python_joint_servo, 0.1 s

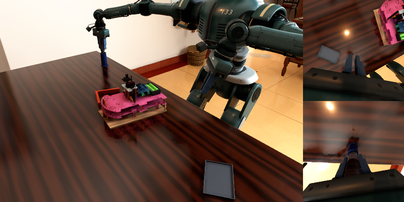R joints 76 84 -87 47 -84 81 -52, 329 -728 131, 0 1 -100, 26 -96 -1, 31. L joints 89 68 -78 118 -89 80 11, 445 247 258, 26 -22 -94, -64 -77 0, 9. Torso joints 381. Base. Camera 1024 696 634, -53 -68 -51, -79 62 0
right.servo_j([1.328, 1.458, -1.515, 0.821, -1.458, 1.418, -0.913])
right.gripper.move(0.031)
left.servo_j([1.561, 1.179, -1.363, 2.054, -1.547, 1.401, 0.188])
left.gripper.move(0.009)
torso.move(0.381)
base.move(0.000, 0.000, 0.000)

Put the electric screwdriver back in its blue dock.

right.servo_j([1.321, 1.458, -1.518, 0.823, -1.453, 1.408, -0.912])
right.gripper.move(0.000)
left.servo_j([1.561, 1.180, -1.363, 2.055, -1.547, 1.401, 0.187])
left.gripper.move(0.010)
